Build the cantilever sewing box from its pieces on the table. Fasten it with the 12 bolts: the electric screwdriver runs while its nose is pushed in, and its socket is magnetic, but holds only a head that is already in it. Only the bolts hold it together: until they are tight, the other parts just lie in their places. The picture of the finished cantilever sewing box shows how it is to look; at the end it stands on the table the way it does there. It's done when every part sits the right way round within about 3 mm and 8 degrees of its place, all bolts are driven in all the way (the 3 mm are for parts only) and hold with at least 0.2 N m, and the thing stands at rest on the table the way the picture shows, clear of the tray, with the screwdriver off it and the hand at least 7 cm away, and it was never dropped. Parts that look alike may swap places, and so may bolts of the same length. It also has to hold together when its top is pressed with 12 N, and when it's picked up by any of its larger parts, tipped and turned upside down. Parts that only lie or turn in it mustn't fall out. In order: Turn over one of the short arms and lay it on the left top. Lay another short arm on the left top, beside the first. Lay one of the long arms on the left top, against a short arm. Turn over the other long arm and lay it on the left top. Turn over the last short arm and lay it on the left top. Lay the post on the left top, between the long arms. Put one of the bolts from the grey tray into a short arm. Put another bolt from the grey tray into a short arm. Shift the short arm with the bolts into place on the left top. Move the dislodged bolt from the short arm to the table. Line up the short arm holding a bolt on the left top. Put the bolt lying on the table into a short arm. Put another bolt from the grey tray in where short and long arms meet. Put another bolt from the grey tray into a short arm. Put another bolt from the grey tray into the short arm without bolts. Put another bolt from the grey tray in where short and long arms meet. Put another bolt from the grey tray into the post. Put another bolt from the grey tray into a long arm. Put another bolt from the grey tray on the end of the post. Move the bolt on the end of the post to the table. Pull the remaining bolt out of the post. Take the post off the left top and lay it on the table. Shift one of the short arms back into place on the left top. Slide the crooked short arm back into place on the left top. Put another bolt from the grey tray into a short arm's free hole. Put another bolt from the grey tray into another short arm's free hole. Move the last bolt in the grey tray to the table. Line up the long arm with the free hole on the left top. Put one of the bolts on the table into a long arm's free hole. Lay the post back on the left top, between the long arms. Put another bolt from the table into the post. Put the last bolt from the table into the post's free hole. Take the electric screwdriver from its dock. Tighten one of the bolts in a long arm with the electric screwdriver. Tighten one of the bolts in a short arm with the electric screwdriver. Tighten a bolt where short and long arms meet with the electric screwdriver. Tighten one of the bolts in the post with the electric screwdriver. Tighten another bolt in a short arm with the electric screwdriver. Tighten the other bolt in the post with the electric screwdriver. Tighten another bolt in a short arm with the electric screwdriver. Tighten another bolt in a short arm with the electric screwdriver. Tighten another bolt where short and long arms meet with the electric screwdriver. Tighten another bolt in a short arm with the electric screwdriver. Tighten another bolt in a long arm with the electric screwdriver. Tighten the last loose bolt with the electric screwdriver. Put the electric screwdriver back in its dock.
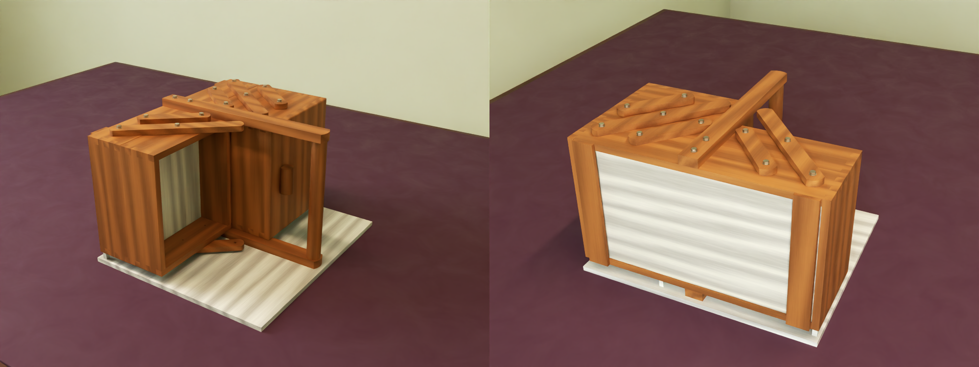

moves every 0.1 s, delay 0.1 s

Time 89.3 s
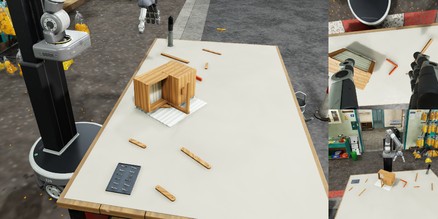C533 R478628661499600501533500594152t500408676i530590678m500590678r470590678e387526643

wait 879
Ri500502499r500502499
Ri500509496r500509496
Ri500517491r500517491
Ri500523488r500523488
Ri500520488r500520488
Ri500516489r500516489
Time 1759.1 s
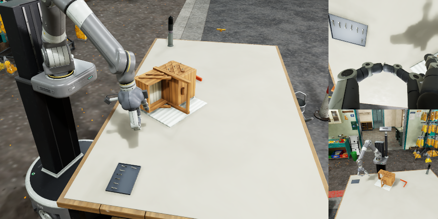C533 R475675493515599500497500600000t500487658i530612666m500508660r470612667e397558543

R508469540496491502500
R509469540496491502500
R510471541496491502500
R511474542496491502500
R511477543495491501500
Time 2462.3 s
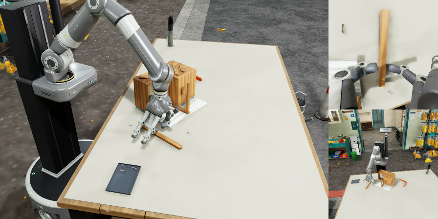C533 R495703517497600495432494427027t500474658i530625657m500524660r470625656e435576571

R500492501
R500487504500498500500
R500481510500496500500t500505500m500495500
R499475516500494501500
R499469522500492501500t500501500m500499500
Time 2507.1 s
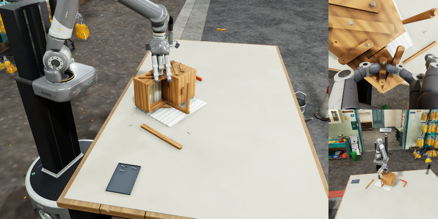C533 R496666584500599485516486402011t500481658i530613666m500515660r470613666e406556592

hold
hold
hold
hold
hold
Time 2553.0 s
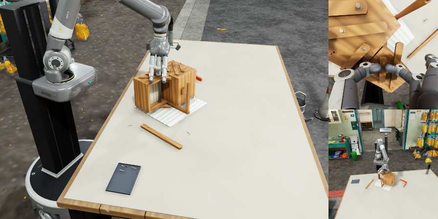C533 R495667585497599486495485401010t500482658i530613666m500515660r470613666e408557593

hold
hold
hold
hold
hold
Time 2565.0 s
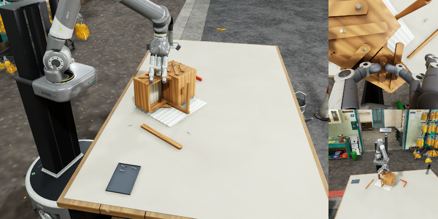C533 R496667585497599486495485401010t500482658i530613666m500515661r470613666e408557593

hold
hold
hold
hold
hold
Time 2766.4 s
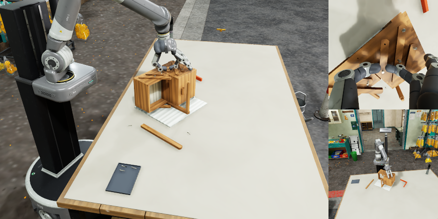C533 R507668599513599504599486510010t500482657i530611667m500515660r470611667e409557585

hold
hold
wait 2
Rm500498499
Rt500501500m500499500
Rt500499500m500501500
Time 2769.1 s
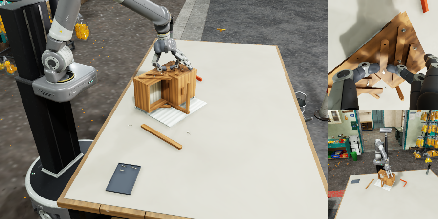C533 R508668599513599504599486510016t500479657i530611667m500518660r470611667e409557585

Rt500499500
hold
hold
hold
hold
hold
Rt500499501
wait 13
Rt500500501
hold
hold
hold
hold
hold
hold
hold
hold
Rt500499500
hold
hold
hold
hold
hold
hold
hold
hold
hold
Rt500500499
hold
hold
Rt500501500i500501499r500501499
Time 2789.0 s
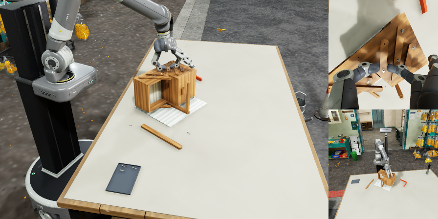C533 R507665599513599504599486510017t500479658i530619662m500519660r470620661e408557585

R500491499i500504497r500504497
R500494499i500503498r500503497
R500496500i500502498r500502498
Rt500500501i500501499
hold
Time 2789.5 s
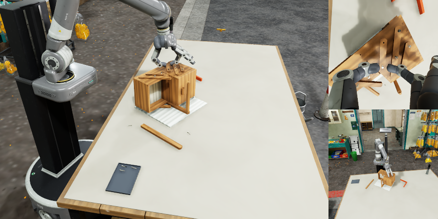C533 R507662599513599504599486510017t500479657i530624658m500519660r470624658e407556585

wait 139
R500501500
hold
Re503493498
Re505488497
Re506487498
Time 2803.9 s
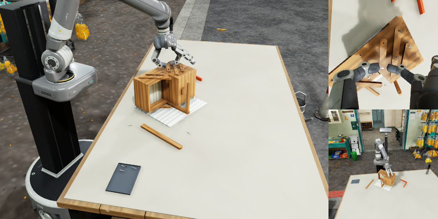C533 R507662599513599504599486510017t500479658i530624657m500519660r470624657e407555585

Re506488499
Re505488500
R500499500
hold
hold
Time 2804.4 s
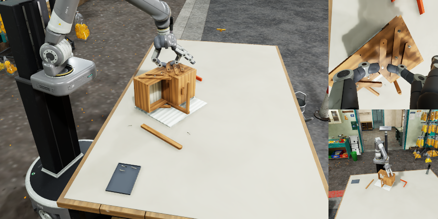C533 R508662599513599504599486510017t500479658i530624657m500519660r470624657e410549584

hold
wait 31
R500499500
R500497499
R500495498t500504500m500496500
R498493494500499500500t500505500m500495500
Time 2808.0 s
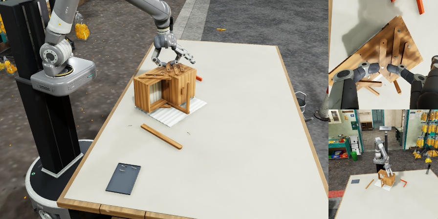C533 R508661599513599504599486510017t500479658i530624657m500519660r470624657e410549584

R496491488499497500500m500495500
R493491478499495500500t500502499i500498502m500498499r500498502
R491494468499493500500t500501499i500494505m500498499r500496504
R489497459499491500500t500501499i500493506m500498499r500494505
R487499454498490499500i500493506r500492506
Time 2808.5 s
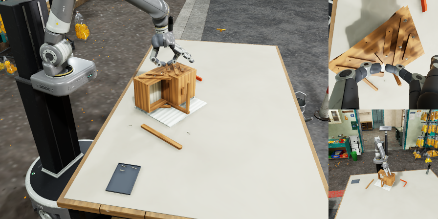C533 R505657589513599504597486518007t500484658i530622659m500514659r470623658e405548582

R487500452498490499500t500501500i500493505r500493505
R488500452498489500500i500507494m500501501r500506495
R487501452498489500500m500501501
R486503453498490499500
R486505454498490499500
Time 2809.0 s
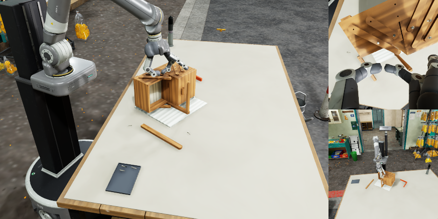C533 R497657563514599504591486538006t500484657i530621660m500513660r470621660e399546577

R487508454498490499500i500501499
R488513454498490499500r500501499
R489518457498491499500
R489522459498491499500
R489524458498491499500
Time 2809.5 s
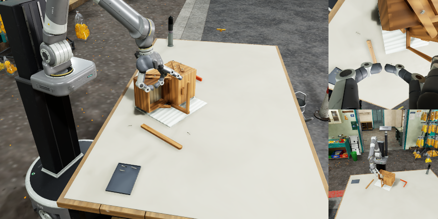C533 R490663538516599504582485556006t500485657i530625657m500513660r470624657e399547569

R488525458499491499500
R488525457499491499500
R489523458498491498500
R489523458498491498500
R487523459498491498500
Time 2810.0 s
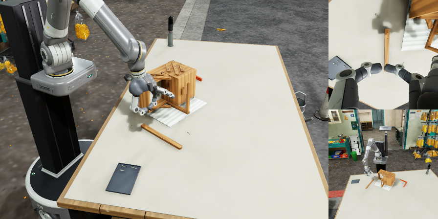C533 R483677514517598504569485570006t500485657i530625657m500513660r470625657e403553555

R487525459499491498500
R487524459499491498500
R488524458498491498500
R488524459498491498500
R488524460499491498500
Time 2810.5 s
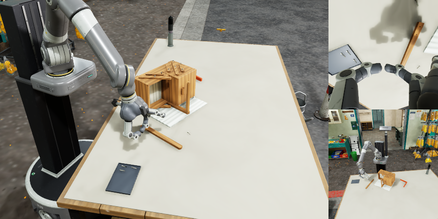C533 R476691491519598506555484582006t500485657i530625657m500513660r470625657e404562538

R489524460499492499500
R490524463499492499500
R492521471499494498500
R493517478499496498500
R495512487499497499500
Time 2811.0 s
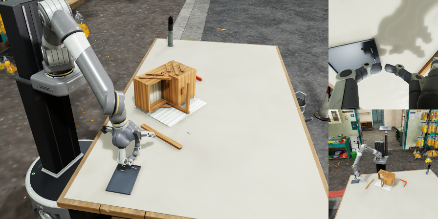C533 R470704470521597508541484590006t500485657i530625657m500513660r470625657e402575521

R498508494
R500504498
hold
hold
hold
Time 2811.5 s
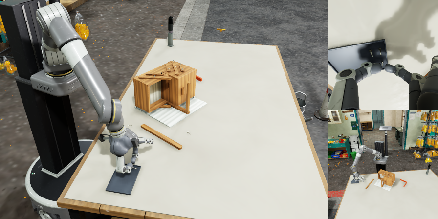C533 R469708467521597508538484591006t500485657i530625657m500513660r470625657e402579517

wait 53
R500500499500499501500
R500503499502497502500
R500505499503497503500
R500505499502498502500
R500504500
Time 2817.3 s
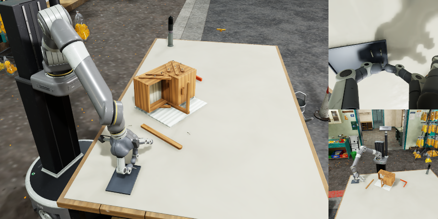C533 R468709466518598511536483592006t500485657i530625657m500513660r470625657e403581516

R500504500
R500504500
R500503500
R500503500
R500503500
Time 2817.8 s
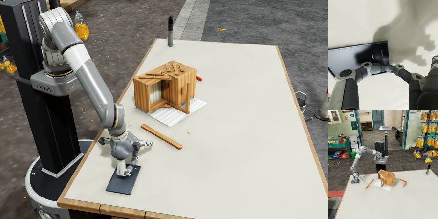C533 R468711466518598512535483592006t500485657i530625657m500513660r470625657e404583515

hold
R500503501t500499501
hold
R500500500
Rt500498502
hold
Rt500498502
hold
Rt500498502
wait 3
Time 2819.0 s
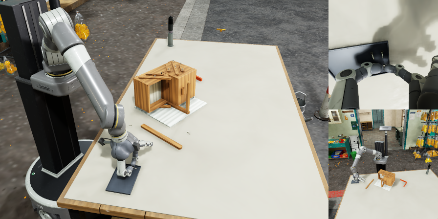C533 R468711466518598512535483592006t500485658i530625657m500513660r470625657e404583515

hold
Rt500497502
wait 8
Rt500497503
hold
hold
hold
Rt500497502
hold
hold
R500502499
R500501498t500499501m500499500
R500501498t500504500m500495500
Rt500505500
Rm500495500
Rt500501500m500496500
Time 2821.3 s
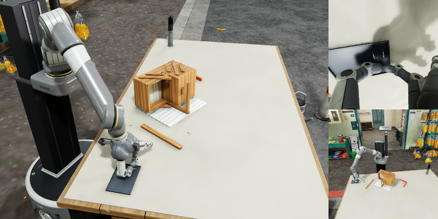C533 R468711465518598512536483592000t500487658i530625657m500510660r470625657e404583515

Rt500501499i500498502m500497498r500498502
Rt500501498i500493506m500496497r500494505
Rr500493506
R500499500i500492506r500492506
R500495500i500492506r500492506
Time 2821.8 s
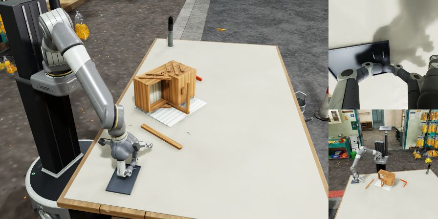C533 R468711465518598512535483592000t500487658i530620661m500510660r470620661e404583515

R500492499t500502499i500492506r500492506
R500491500i500492505r500493505
R500489500i500494504r500492505
R500489500
R500490500i500497502
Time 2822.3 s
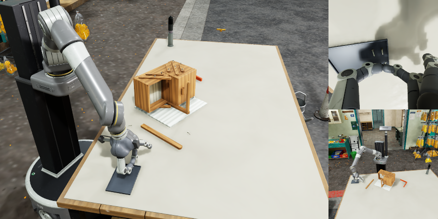C533 R468707465518598512535483592000t500487658i530608669m500508659r470609669e403581516

R500494500
hold
hold
hold
Re490503493
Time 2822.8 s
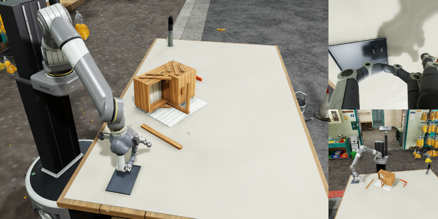C533 R468704465518598512535483592000t500487658i530606671m500508659r470606670e402580517

hold
hold
hold
hold
hold
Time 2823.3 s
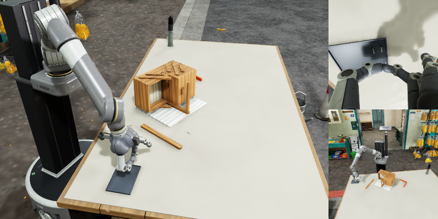C533 R468704465518598512535483592000t500487658i530606671m500508659r470606670e400580515

hold
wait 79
R500499500
Ri500501499r500501499
R501497501i500503498r500503499
R501494504499500500500m500499500r500504498
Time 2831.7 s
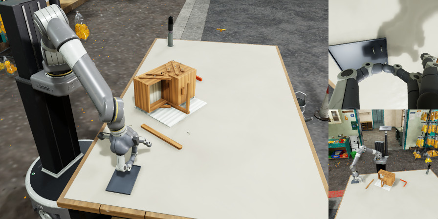C533 R468704465518598512535483592000t500487658i530606671m500508659r470606670e400580515

R503488512499500501500i500504498
R505481520498500502500i500503498r500502498
R507475527497499502500
R508471534497499502500i500502499r500502498
R509469536497499502500i500502499r500502499
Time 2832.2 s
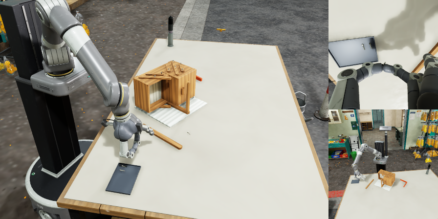C533 R471694475516598508535487593000t500487658i530610668m500509659r470610668e400572523

R510468536497499503500
R510468536497500503500i500501499
R509467536497499503500
R508467537497499503500
R509468539496499503500r500501500
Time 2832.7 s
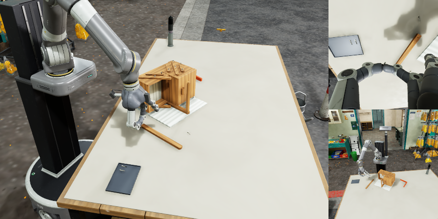C533 R476676496511599501534495594000t500487658i530613667m500509659r470612667e400558542

R510467540496499503500
R510467541497499503500
R510470541497499503500r500504497
R510473541497499503500
R511478542496499503500
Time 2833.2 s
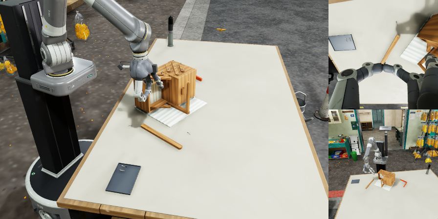C533 R482659518507600493533504594000t500487658i530613666m500509659r470615665e397549561

R511483544496499503500
R512489546496499503500
R513492547495499504500
R513494549495499504500
R513494551495499503500
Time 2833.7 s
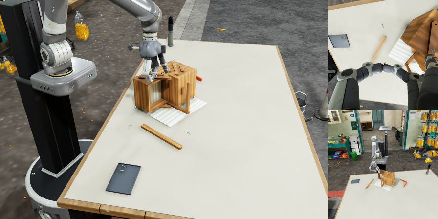C533 R488651543501599484531515594000t500487658i530613666m500509659r470617663e397546571

R512494551495499503500
R512495550495499503500
R513496550495498503500
R513496550495498503500
R513496550496499503500
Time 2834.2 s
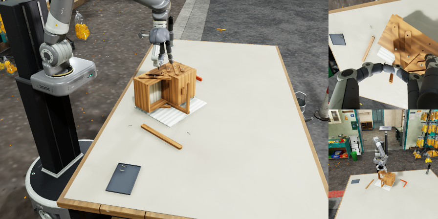C533 R495648572496597474527526593000t500487658i530613666m500509659r470617663e405548577

R512497549496499503500
R512497547495498503500
R512497547494498502500
R512499546495499502500
R511502543496499502500
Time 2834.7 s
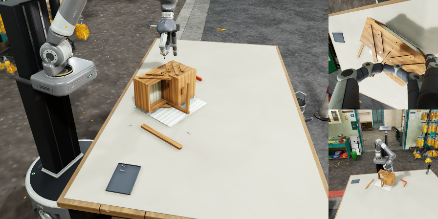C533 R502646598492593465523536590000t500487658i530613666m500509659r470618663e419554585

R509509535496499502500
R506517526497499501500
R503523516499499501500
R501525507
R500521502
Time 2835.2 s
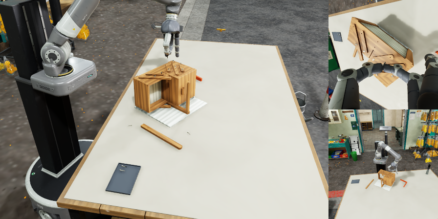C533 R506654613489591459521542588000t500487658i530613666m500509659r470618663e431562594

R500514500
R499508499
hold
R500501500
hold
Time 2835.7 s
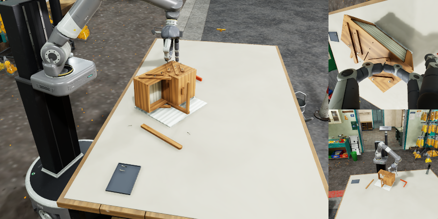C533 R506660614489591460521542589000t500487658i530613666m500509659r470618663e433564594

hold
hold
hold
R500499500499500500500
hold
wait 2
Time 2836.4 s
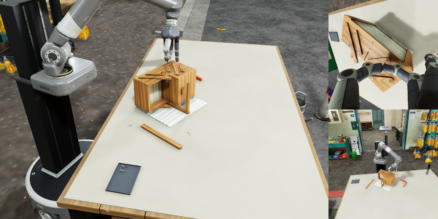C533 R506660614489591459521542588000t500487658i530613666m500509659r470618663e433564594

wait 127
R499503500
R498505501
hold
R499501500
hold
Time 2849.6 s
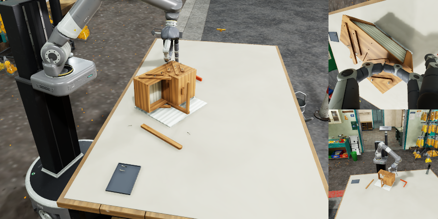C533 R506662614489591459521542588000t500487658i530613666m500509659r470618663e433564594

hold
hold
hold
hold
hold
hold
hold
hold
hold
hold
hold
hold
hold
hold
hold
hold
hold
hold
hold
hold
hold
hold
hold
hold
hold
hold
hold
hold
hold
hold
hold
hold
hold
hold
hold
hold
hold
hold
hold
hold
hold
hold
hold
hold
hold
hold
hold
hold
hold
hold
hold
hold
hold
hold
hold
hold
hold
hold
hold
hold
hold
hold
hold
hold
hold
hold
hold
hold
hold
hold
hold
hold
hold
hold
hold
hold
hold
hold
hold
hold
hold
hold
hold
hold
hold
hold
hold
hold
hold
hold
hold
hold
hold
hold
hold
hold
hold
hold
hold
R500500500
R500501500
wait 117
R500501500
R500502500
hold
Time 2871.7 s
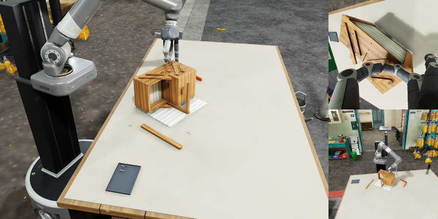C533 R506662614489591459521542588000t500487658i530613666m500509659r470618663e434565594

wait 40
R500500500
R500501500
hold
hold
hold
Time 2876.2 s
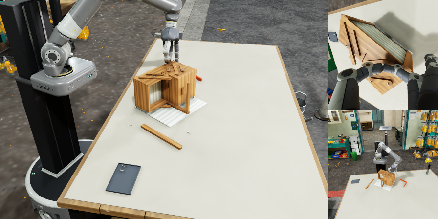C533 R506663614489591459521542588000t500487658i530613666m500509659r470618663e434565594

hold
hold
hold
hold
hold
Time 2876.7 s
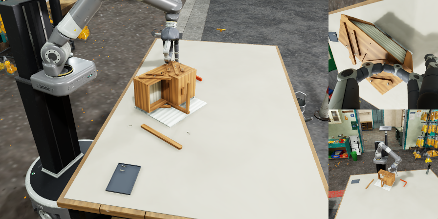C533 R506663614489591459521542588000t500487658i530613666m500509659r470618663e434565594

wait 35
R500501500
hold
hold
hold
hold
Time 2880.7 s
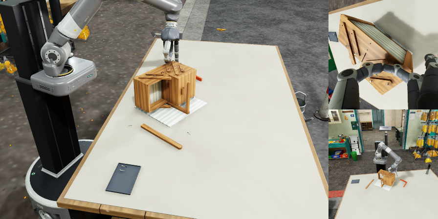C533 R506663614489591459521542588000t500488658i530613666m500508659r470618663e434565594

hold
hold
hold
hold
hold
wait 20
